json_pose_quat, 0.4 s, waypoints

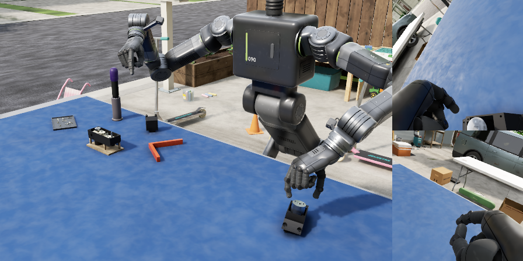R 477 -244 1053, 9 41 -91, 95 25 20, 0, tips 33 78 94, 29 110 122, 5 40 64, -10 38 59, -22 38 54. L 525 443 859, 13 2 -99, -73 68 -8, 37, tips 15 -11 124, 15 -82 125, 6 -43 74, -10 -40 66, -21 -39 59. Base. Camera 1417 876 1423, -69 -62 -38, -67 74 0
{"right": {"position": [0.477, -0.244, 1.053], "rotation": [0.088, -0.581, -0.786, -0.195], "gripper": 0.000, "thumb": [0.033, 0.078, 0.094], "index": [0.029, 0.110, 0.122], "middle": [0.005, 0.040, 0.064], "ring": [-0.010, 0.038, 0.059], "little": [-0.022, 0.038, 0.054]}, "left": {"position": [0.525, 0.443, 0.859], "rotation": [0.065, -0.400, 0.914, -0.016], "gripper": 0.037, "thumb": [0.015, -0.011, 0.124], "index": [0.015, -0.082, 0.125], "middle": [0.006, -0.043, 0.074], "ring": [-0.010, -0.040, 0.066], "little": [-0.021, -0.039, 0.059]}, "base": [0.000, 0.000, 0.000]}

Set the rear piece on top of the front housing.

{"right": {"position": [0.478, -0.244, 1.053], "middle": [0.006, 0.040, 0.064], "little": [-0.022, 0.037, 0.055]}, "left": {"position": [0.526, 0.443, 0.859], "rotation": [0.063, -0.210, 0.974, -0.054], "middle": [0.007, -0.044, 0.074]}}
